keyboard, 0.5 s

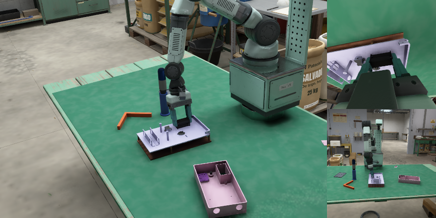R 18 791 1390, 8 98 -20, 92 0 38, 57. Camera 854, -4 46 89, 100 8 0

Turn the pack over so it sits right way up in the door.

> r1 z15
